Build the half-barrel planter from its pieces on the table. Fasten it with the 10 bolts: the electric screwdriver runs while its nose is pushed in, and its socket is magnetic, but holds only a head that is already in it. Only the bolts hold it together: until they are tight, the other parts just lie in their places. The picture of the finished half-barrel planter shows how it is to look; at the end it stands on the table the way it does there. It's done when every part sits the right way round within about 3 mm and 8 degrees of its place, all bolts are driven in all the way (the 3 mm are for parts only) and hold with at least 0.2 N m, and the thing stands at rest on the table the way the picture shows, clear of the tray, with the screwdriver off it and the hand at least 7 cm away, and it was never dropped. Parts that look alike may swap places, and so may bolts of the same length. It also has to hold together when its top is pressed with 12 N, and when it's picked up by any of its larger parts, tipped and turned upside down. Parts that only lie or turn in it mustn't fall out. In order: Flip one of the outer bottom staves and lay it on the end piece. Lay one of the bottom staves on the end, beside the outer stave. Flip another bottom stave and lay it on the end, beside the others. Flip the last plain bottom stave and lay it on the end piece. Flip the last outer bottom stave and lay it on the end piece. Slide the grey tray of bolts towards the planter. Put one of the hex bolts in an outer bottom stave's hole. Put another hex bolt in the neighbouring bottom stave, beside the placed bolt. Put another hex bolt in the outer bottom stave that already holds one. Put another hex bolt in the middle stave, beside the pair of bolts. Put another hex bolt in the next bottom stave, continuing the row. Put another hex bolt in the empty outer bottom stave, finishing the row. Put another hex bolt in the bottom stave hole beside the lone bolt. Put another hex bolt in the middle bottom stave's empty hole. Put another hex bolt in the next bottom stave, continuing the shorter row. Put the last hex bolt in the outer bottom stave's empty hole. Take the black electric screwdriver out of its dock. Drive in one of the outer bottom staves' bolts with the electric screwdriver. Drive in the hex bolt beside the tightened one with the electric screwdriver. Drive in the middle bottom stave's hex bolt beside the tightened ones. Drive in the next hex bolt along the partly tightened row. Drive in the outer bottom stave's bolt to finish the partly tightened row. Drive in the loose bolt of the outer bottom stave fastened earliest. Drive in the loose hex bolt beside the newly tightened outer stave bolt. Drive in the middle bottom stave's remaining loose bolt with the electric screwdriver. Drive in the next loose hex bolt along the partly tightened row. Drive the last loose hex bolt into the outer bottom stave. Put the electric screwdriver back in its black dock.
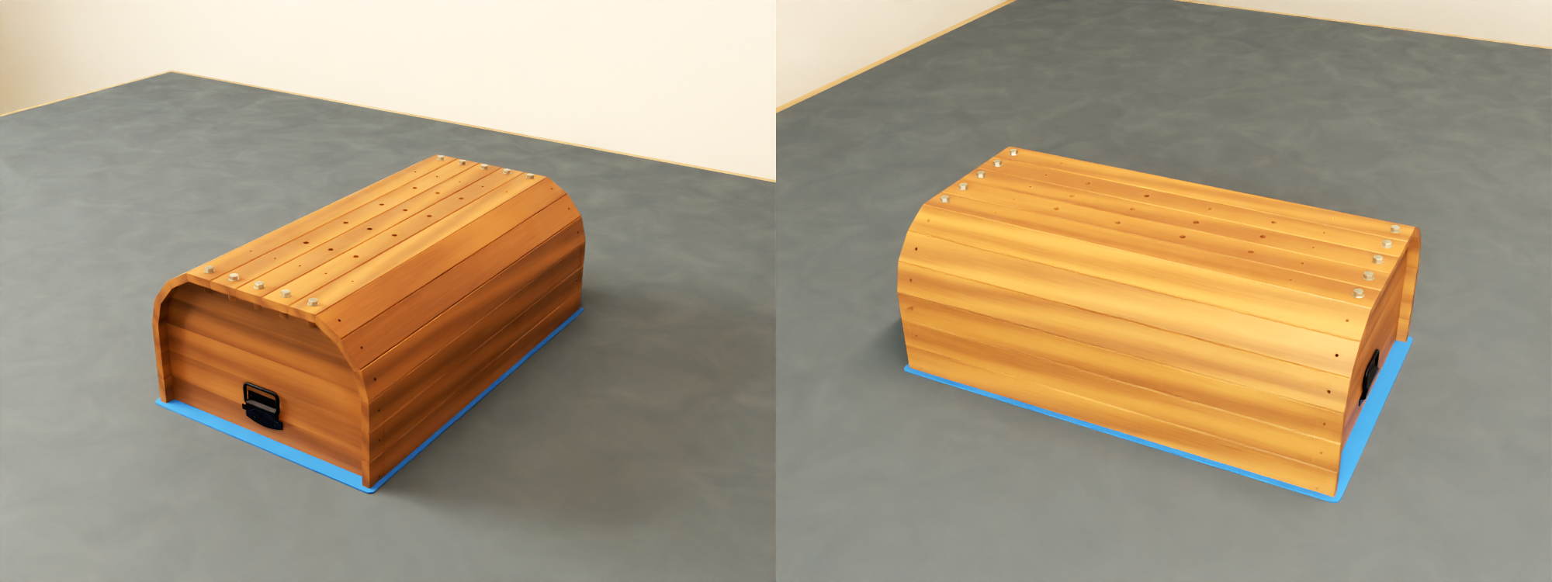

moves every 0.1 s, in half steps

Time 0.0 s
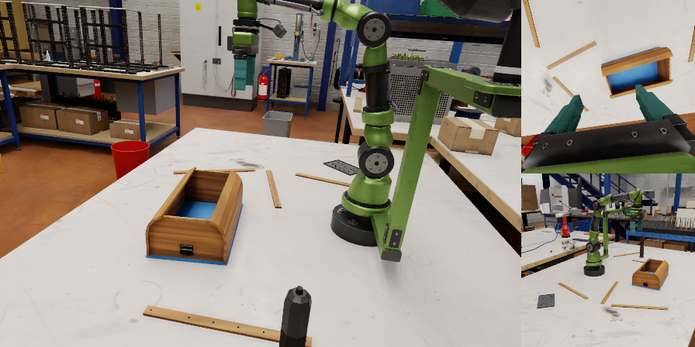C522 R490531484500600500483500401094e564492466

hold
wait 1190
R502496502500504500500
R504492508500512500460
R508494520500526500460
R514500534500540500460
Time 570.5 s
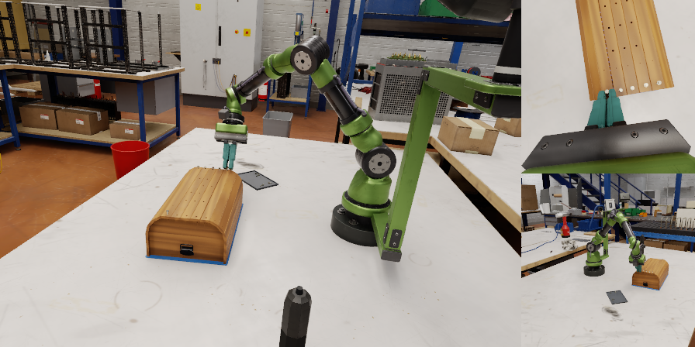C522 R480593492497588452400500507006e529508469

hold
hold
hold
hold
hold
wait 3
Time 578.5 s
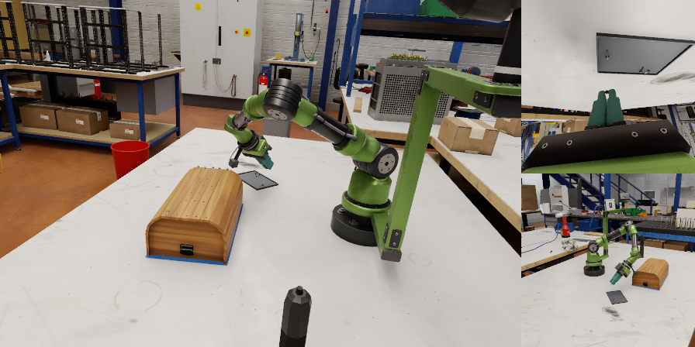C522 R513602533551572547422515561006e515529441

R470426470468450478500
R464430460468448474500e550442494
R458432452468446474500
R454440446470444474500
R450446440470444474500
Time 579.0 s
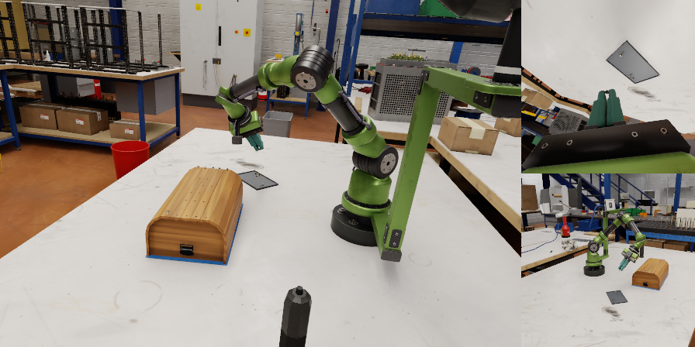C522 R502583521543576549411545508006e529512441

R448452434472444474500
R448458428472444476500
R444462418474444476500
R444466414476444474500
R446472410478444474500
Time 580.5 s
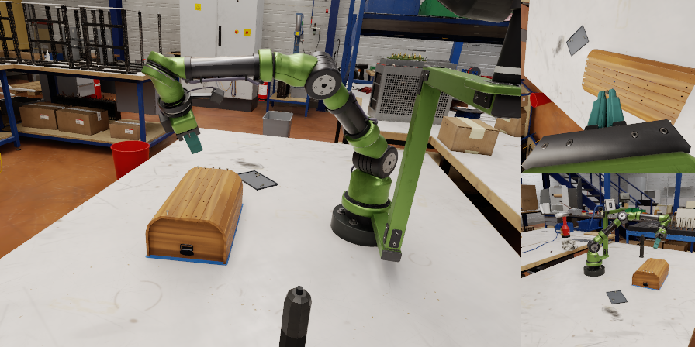C522 R464565447518584552543540419006e530516431

R480516408488438474500
R482522412490438472500
R486528418492438472500
R490534428492438474500
R490540436494440474500
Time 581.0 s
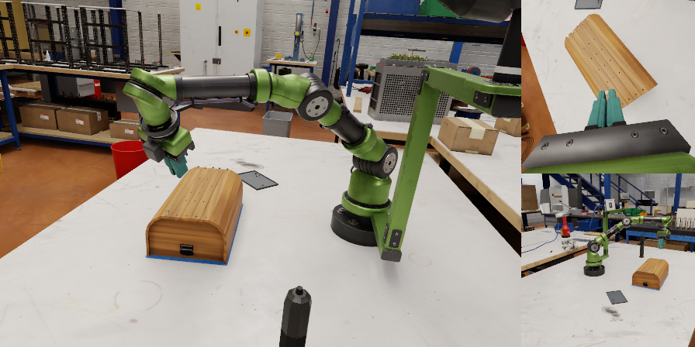C522 R459572424510585552589516457006e526526424

R492552448494446476500
R496562462496454480500
R500562476498468488500
R502556488498482494500
R500540496498492496500
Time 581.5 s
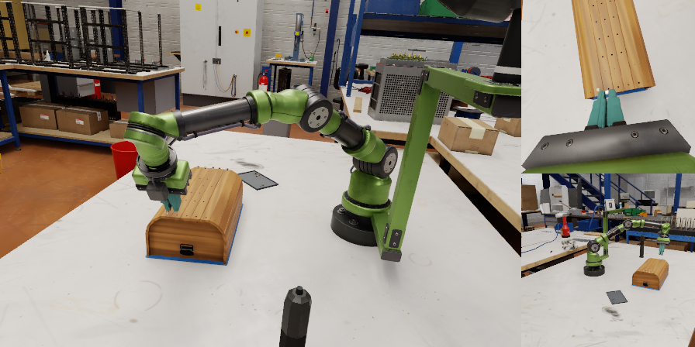C522 R458586415504585553600501491006e525530420

R500522502
R500510504
hold
hold
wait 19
R500502502
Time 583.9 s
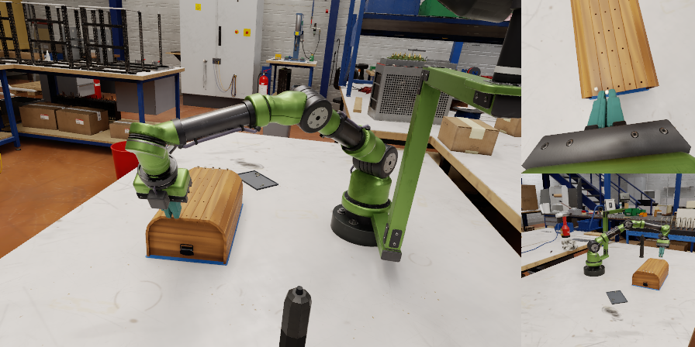C522 R458590415504585552600499493006e525531421

R500504508
R502506512
R502506512
R500504508
R500504504
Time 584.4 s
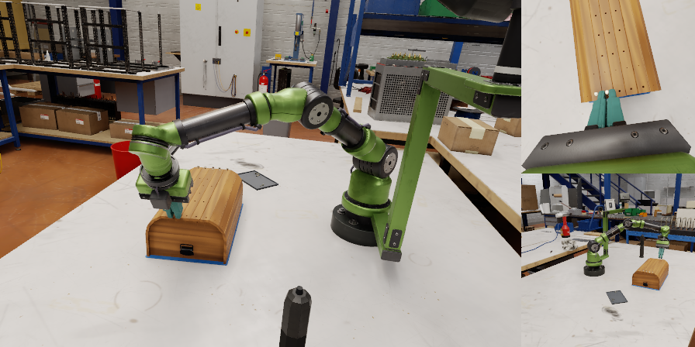C522 R459592418504585552600499493006e525529422

R500504500
hold
R500502500
R500504500
hold
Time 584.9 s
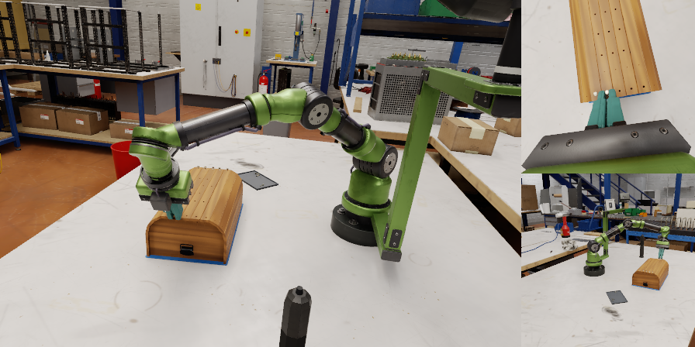C522 R459593417504585552600499493006e525529421

hold
R500502500
hold
hold
hold
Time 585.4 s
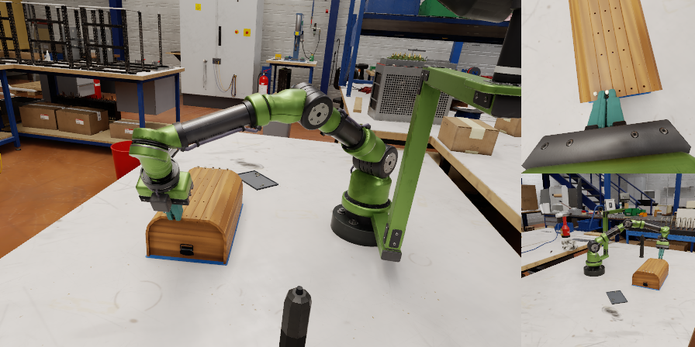C522 R459593417504585552600499493006e525529421

hold
hold
hold
hold
hold
hold
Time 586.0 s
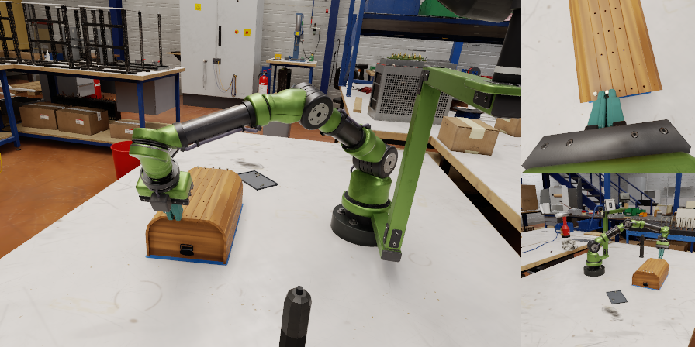C522 R459593417504585552600499493006e525529421

hold
hold
hold
hold
hold
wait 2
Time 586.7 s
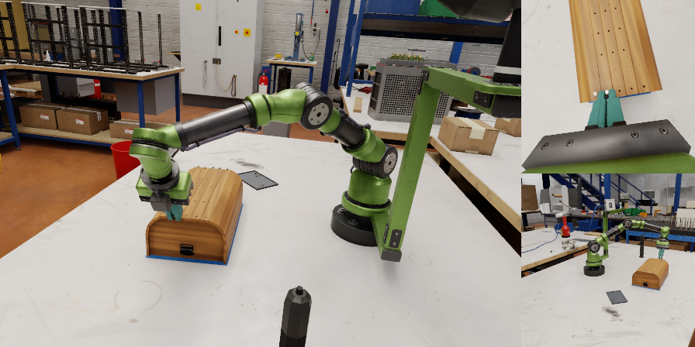C522 R459593417504585552600499493006e525529421

hold
hold
hold
hold
hold
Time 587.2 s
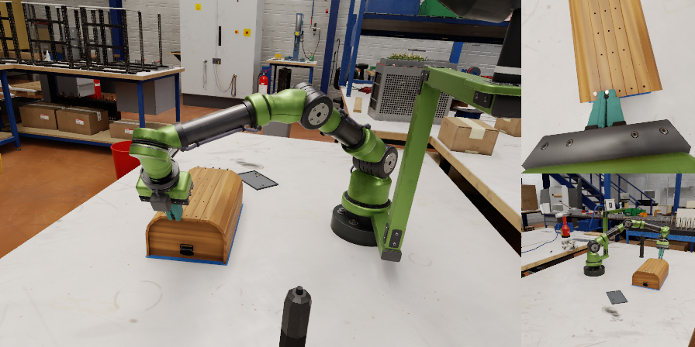C522 R459593417504585552600499493006e525529421

hold
hold
hold
hold
hold
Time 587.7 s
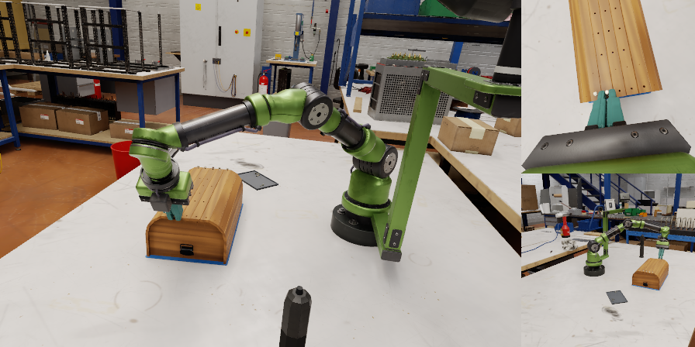C522 R459593417504585552600499493006e525529421

hold
hold
hold
hold
hold
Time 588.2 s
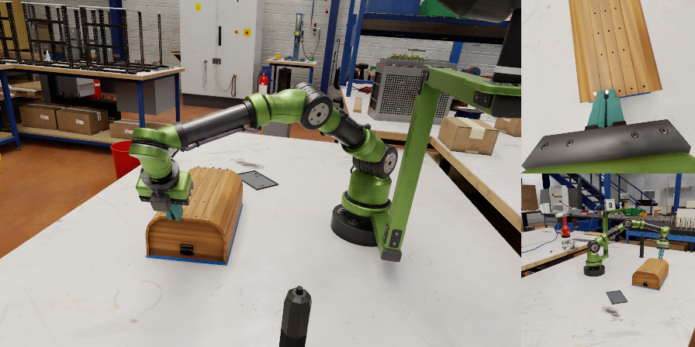C522 R459593417504585552600499493006e525529421

hold
hold
hold
hold
hold
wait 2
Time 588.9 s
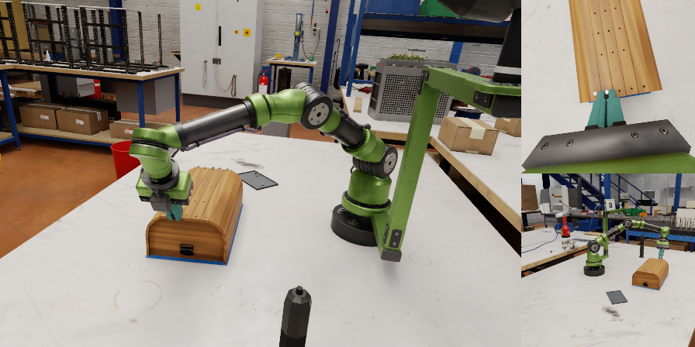C522 R459593417504585552600499493006e525529421

hold
hold
hold
hold
hold
hold
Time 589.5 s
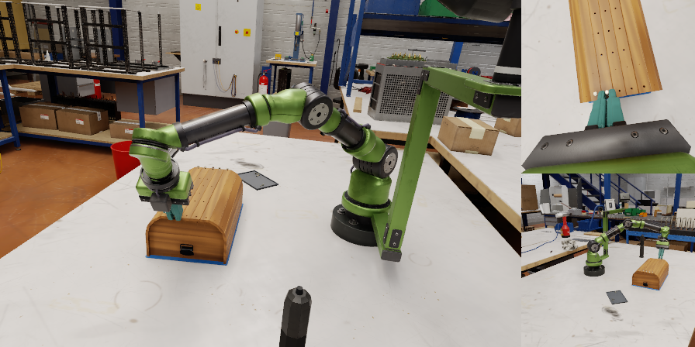C522 R459593417504585552600499493006e525529421

hold
hold
hold
hold
hold
hold
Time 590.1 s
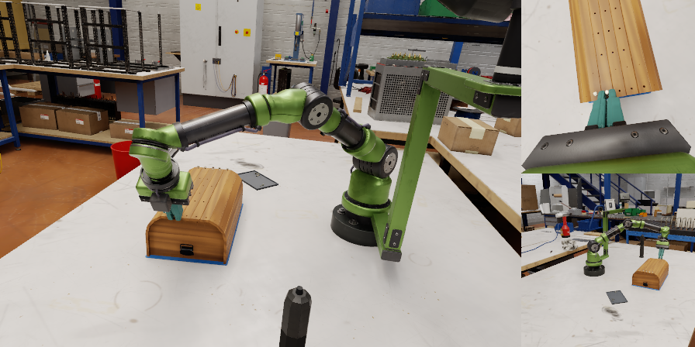C522 R459593417504585552600499493006e525529421

hold
hold
hold
hold
hold
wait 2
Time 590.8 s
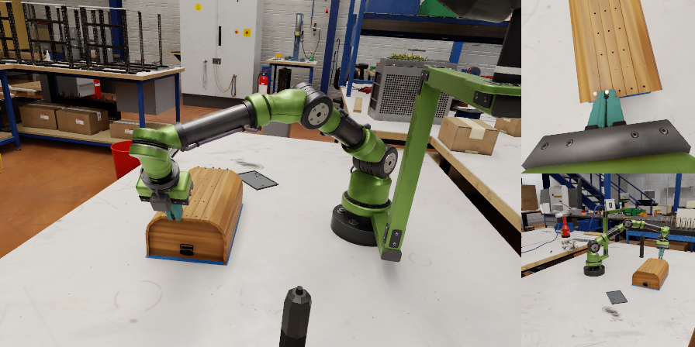C522 R459593417504585552600499493006e525529421

hold
hold
hold
hold
hold
hold
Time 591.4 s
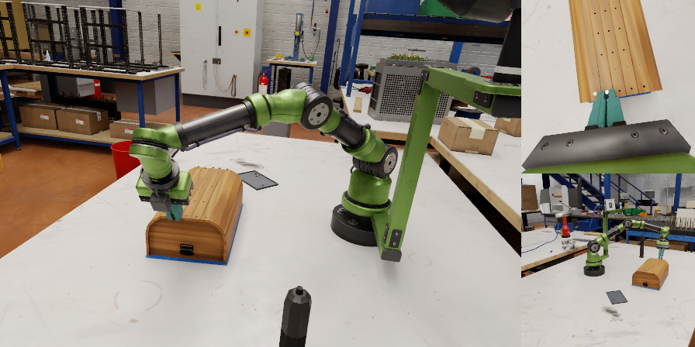C522 R459593417504585552600499493006e525529421

hold
hold
hold
hold
hold
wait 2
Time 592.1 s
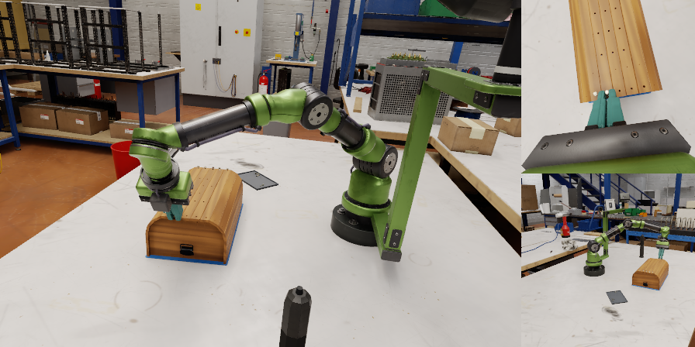C522 R459593417504585552600499493006e525529421

hold
hold
hold
hold
hold
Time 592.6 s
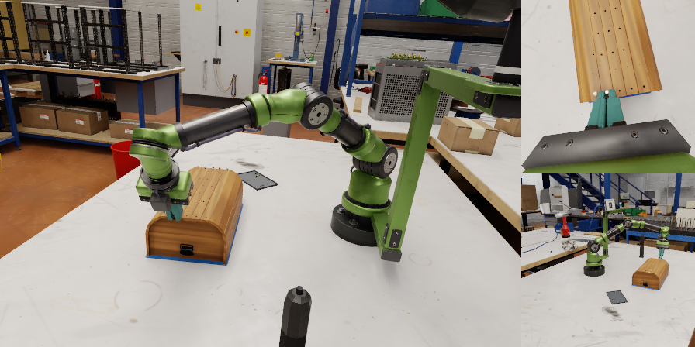C522 R459593417504585552600499493006e525529421

hold
hold
hold
hold
hold
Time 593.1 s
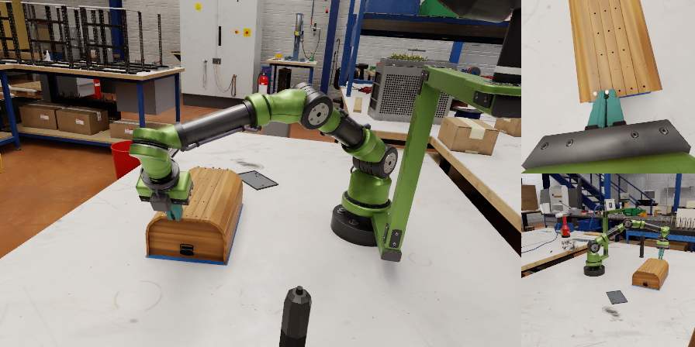C522 R459593417504585552600499493006e525529421

hold
hold
hold
hold
hold
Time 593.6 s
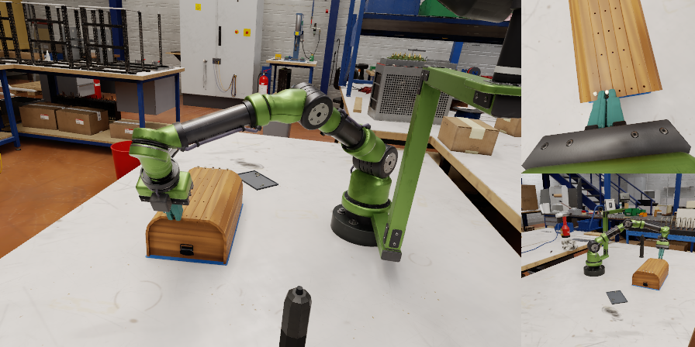C522 R459593417504585552600499493006e525529421

hold
hold
hold
R500500500500500500514
R500500500500500500504
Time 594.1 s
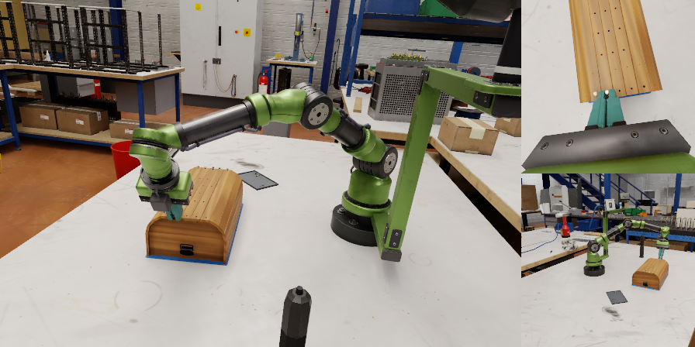C522 R459593417504585552600499493006e525529421

hold
R500498498
R500494496
R500482496500504504500
R500468496498510508512
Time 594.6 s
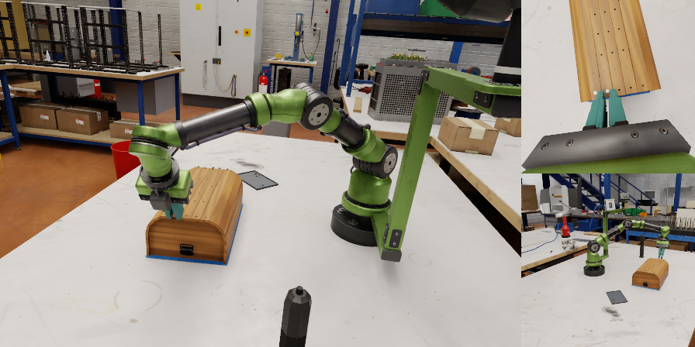C522 R459591417504585552600501492010e525529421

R500458508494522512500
R502454526492534518500
R504454550490544524500e524450526
R506460570488550526500
R510470584488550524500
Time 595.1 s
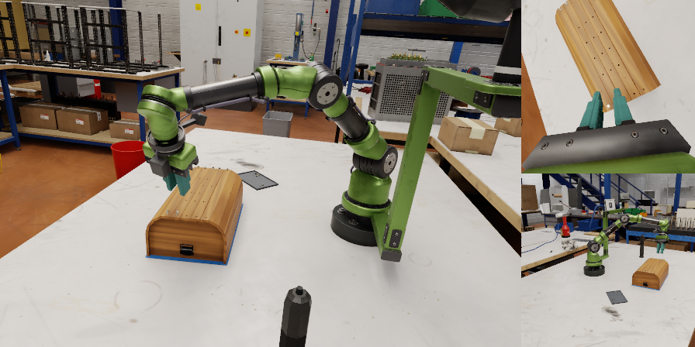C522 R460579427503590544590517459022e531518427

R512480590490548522500
R514488594490544520500
R518492598490540518500
R522496600492540514500
R526500596492538512500
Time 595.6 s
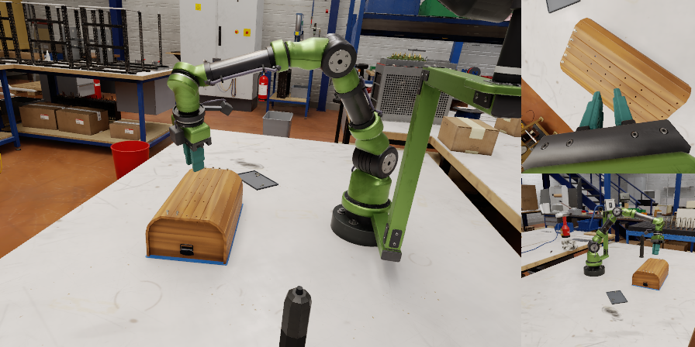C522 R464576453503594533561525425022e539505440

R528502594492536512500
R530506594492536512500
R534508594492536510500
R538510592492536510500
R540512590492538510500e520486526
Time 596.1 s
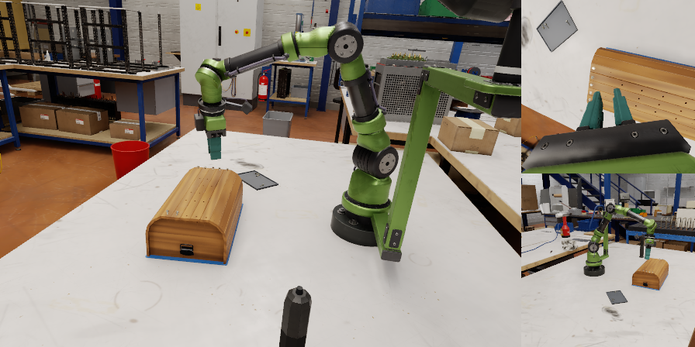C522 R473578479502597525528523407022e545499451

R542516588492538510500
R544520586492536508500
R546522588492538508500
R546528586492540508500
R546536580492542506500
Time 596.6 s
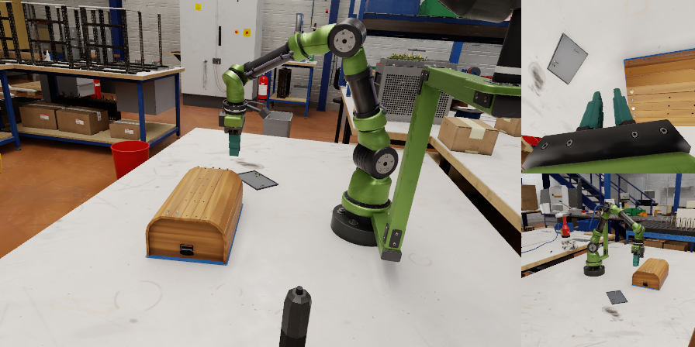C522 R486584503501599516490516402022e548497459

R550542574490544506500
R552544572490546506500
R552552570490548506500
R550558564488550504500
R544566554490546502500
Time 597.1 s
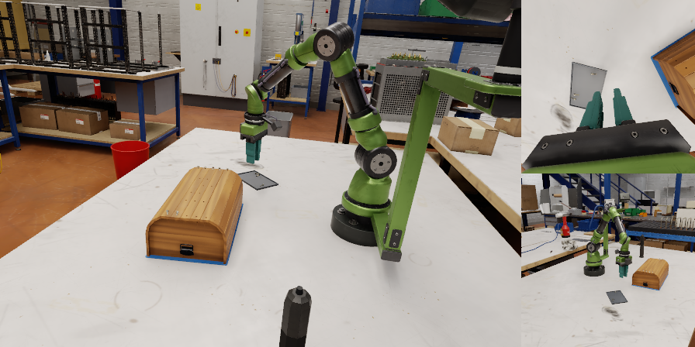C522 R500598522501600505447505415022e541500467

R536574544492540502500e452532534
R526570530494528502500
R516562518498514502500
R508544508500506500500
R502524502500502500500
